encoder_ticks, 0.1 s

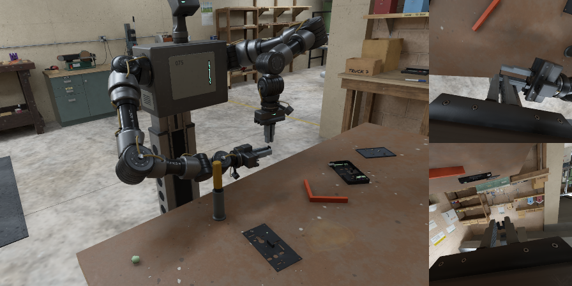R joints 50 22 -101 102 16 2 -131, 424 130 146, 17 98 -1, -98 17 0, 18. L joints 108 19 -112 123 -68 6 2, 425 139 193, 0 0 -100, -16 -99 0, 7. Torso joints 737. Base. Camera 1142 -629 624, -75 53 -39, 59 80 -5
2621,2294,903,3206,2234,2074,555,18,3275,2268,773,3451,1278,2112,2076,7,737,0,0,2048

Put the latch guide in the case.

2622,2293,903,3205,2234,2074,555,15,3262,2274,768,3447,1283,2100,2066,9,737,0,0,2048
